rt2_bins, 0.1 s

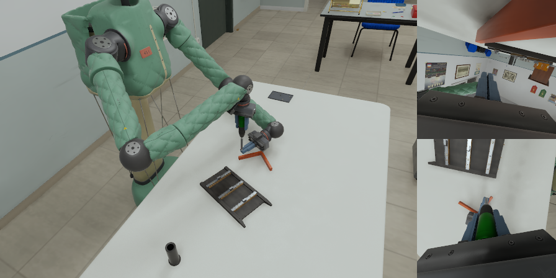R 699 -116 243, 0 0 -100, -100 0 0, 31. L 704 -108 85, -50 -85 -15, 86 -50 -1, 2. Camera 1070 -1028 1011, -40 65 -65, 88 46 -8

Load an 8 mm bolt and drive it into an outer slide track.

0 128 128 127 128 128 128 255 128 128 128 128 128 128 255
